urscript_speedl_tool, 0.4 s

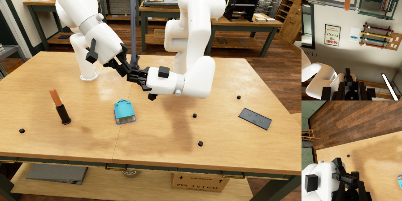R -95 289 521, 58 77 -27, -75 63 18, 20. L -57 325 526, -98 -17 7, -10 17 -98, 20. Camera 1427, 0 64 77, 100 -1 0

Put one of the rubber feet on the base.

speedl(in_tool([0.000, 0.000, 0.000, 0.00, 0.00, 0.00]), a=5) # right
rq_move(255) # right
speedl(in_tool([0.000, 0.000, 0.001, 0.00, 0.00, 0.00]), a=5) # left
rq_move(139) # left
